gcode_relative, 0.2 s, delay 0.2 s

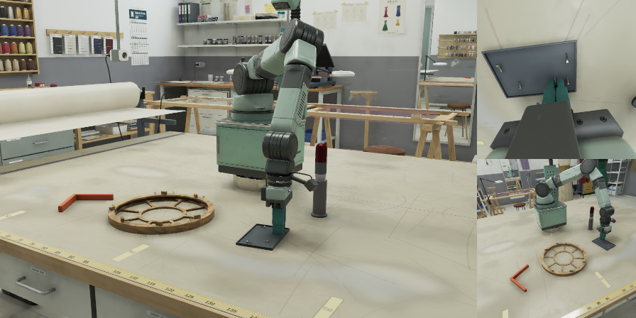R 401 286 15, 0 0 -100, -97 -24 -1, 6. Camera 1460 827 465, -83 -52 -22, -53 85 0

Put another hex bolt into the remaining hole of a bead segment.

G91 G1 X1.9 Y-9.3 Z24.3 A3.2 B0.8 C-0.7 S0.1
